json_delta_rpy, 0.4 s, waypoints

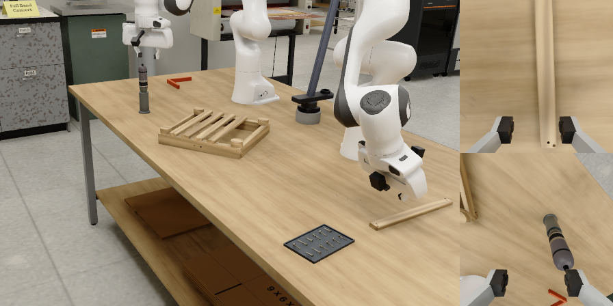R 540 -340 250, 0 0 -100, 64 -77 0, 58. L 317 724 84, -42 -1 -91, 5 100 -3, 46. Camera 1286 1488 658, -49 -79 -38, -86 52 3

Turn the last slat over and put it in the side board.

{"right": {"position": {"x": 0.1, "y": 0.0, "z": 0.0}}, "left": {"position": {"x": -2.0, "y": 11.9, "z": -2.3}, "rotation": {"roll": 1.5, "pitch": 0.1, "yaw": 1.7}}}
